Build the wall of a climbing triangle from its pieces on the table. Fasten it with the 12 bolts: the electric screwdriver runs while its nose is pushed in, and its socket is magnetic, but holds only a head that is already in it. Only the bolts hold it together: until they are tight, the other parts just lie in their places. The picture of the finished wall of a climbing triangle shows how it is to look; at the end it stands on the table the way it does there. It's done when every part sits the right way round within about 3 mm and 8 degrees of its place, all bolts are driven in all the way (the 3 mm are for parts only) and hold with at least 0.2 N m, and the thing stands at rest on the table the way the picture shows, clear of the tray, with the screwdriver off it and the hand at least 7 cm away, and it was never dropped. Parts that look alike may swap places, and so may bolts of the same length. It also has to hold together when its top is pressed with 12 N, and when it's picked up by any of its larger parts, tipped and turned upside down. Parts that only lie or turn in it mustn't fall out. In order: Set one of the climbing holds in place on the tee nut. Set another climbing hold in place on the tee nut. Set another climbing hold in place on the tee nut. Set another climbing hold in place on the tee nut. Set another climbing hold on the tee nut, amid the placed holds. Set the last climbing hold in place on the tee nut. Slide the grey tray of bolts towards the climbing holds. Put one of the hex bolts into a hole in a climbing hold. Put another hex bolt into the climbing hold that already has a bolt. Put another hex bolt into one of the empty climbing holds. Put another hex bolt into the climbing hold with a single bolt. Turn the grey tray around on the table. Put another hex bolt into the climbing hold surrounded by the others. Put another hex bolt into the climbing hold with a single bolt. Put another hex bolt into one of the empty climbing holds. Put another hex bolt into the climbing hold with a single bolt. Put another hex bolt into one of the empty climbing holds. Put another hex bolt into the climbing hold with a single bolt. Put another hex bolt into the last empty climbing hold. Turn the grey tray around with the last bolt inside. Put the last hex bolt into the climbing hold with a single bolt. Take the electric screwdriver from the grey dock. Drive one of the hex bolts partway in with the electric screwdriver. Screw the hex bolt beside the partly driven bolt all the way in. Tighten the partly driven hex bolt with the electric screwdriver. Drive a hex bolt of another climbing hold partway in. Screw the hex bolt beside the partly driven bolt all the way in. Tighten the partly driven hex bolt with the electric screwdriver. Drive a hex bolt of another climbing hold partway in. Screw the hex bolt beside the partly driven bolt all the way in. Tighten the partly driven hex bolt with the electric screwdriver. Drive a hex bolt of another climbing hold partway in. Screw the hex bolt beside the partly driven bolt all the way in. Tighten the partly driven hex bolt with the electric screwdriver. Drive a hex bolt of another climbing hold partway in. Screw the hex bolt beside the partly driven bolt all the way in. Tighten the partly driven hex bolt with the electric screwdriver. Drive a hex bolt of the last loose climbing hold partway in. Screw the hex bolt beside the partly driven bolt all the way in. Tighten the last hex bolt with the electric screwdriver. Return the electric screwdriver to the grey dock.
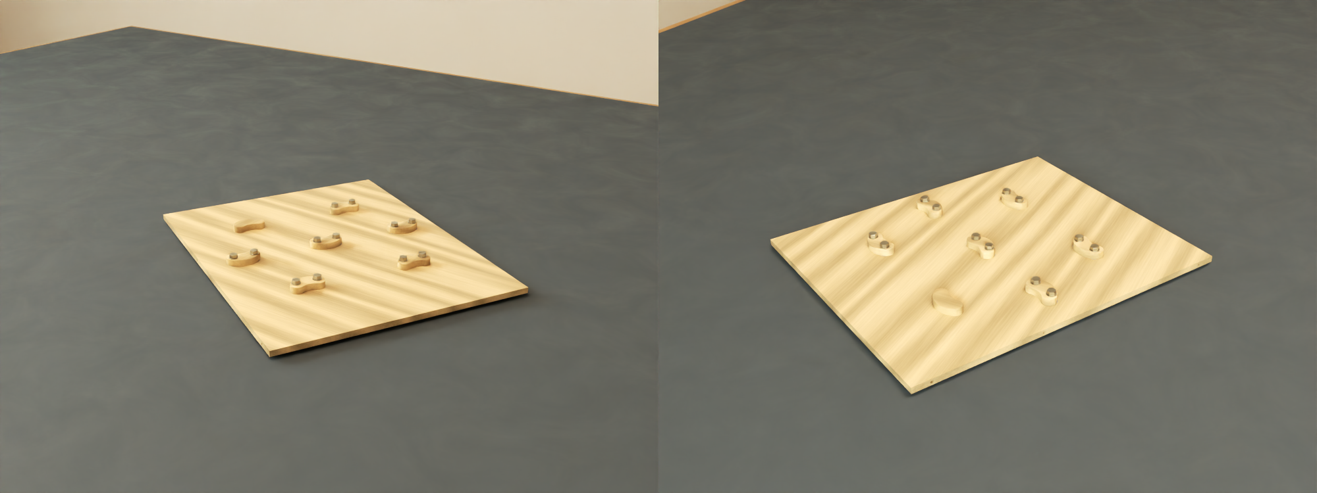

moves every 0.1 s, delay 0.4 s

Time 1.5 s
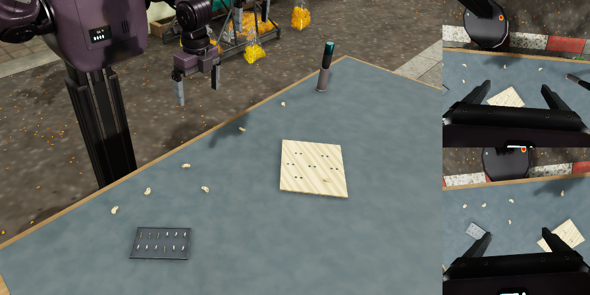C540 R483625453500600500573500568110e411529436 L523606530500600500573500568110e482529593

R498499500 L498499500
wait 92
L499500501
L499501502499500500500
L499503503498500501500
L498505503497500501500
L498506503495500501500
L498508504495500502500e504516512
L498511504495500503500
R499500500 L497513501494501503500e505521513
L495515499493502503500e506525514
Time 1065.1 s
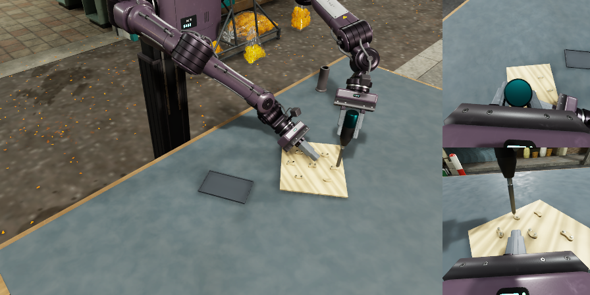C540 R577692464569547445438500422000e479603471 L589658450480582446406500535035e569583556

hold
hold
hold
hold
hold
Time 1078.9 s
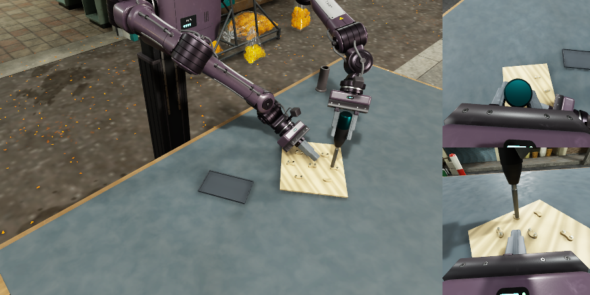C540 R577692464569547445438500422000e479603471 L585660451480582446406500535035e571584558

L499505500
L499506501
hold
hold
hold
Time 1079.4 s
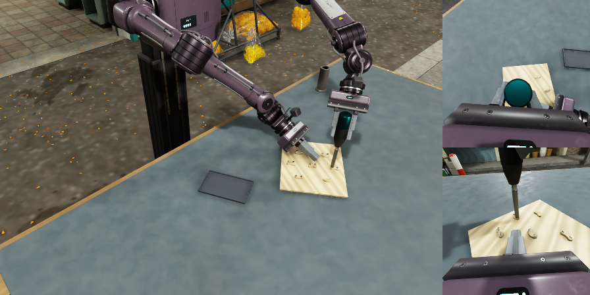C540 R577692464569547445438500422000e479603471 L585660451480582446406500535035e571584558

hold
L498505501
hold
hold
hold
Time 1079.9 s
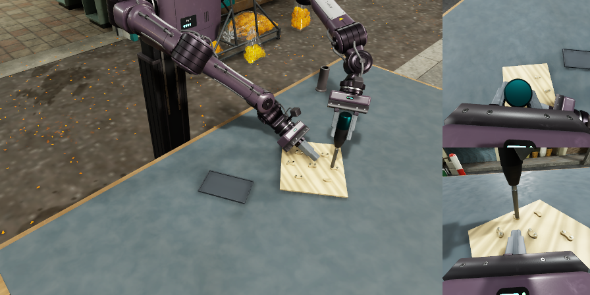C540 R577692464569547445438500422000e479603472 L585660451480582446406500535035e571584558

hold
L499504500
L499505500
hold
hold
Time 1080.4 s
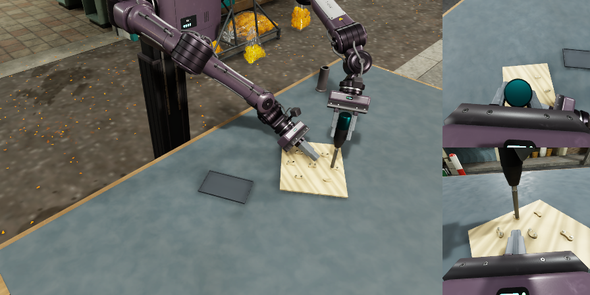C540 R577692464569547445438500422000e479603471 L585661451480582446406500535035e571584558

hold
hold
hold
L499505501
L499504500
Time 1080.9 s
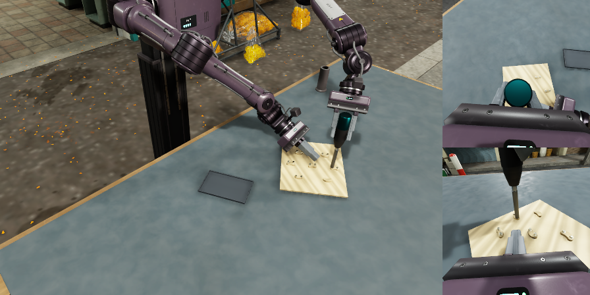C540 R577692464569547445438500422000e479603471 L585661451480582446406500535035e571584558

L499501500
L499498500
L499499500
hold
hold
hold
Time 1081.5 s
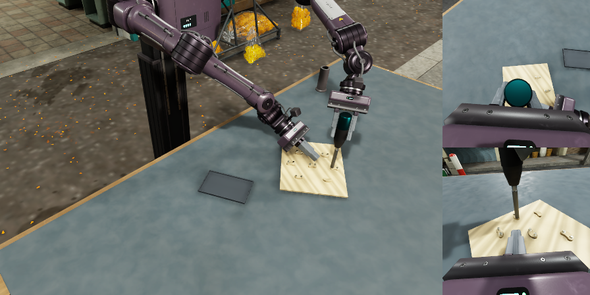C540 R577692464569547445438500422000e479603471 L585660451480582446406500535035e570584558

hold
hold
hold
hold
hold
hold
